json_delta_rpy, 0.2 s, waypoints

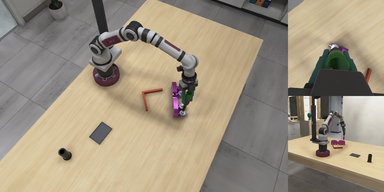R 551 -9 194, 20 -17 -96, -64 -77 0, 32. Camera 629 -577 1158, -25 43 -87, 86 51 0

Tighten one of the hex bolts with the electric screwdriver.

{"arm": {"position": {"x": 0.4, "y": 0.4, "z": -0.1}, "rotation": {"roll": -0.1, "pitch": -0.2, "yaw": -0.1}, "grip": 0.00}}
